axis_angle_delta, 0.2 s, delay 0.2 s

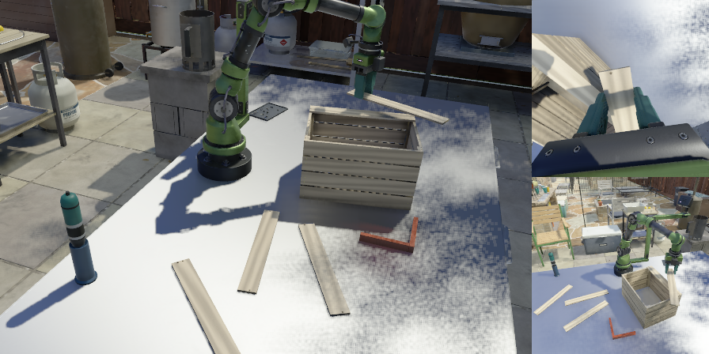R 368 214 235, 0 0 -100, 38 93 0, 42. Camera 542 -1176 745, -28 81 -51, 94 34 3

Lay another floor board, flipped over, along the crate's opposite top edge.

position: 2.7 -2.4 0.7; rotation: 0.01 -0.02 -1.00 21.4; gripper: 3.2
